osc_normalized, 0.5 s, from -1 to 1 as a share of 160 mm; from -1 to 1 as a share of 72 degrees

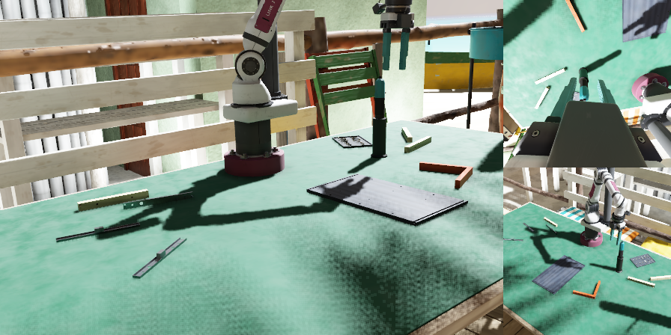R 226 320 268, -1 -5 -100, -28 -96 5, 41. Camera 1165 -850 396, -78 56 -26, 60 80 -5

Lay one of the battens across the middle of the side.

[-0.081, 0.479, -0.490, -0.011, -0.013, -0.339, 0.06]
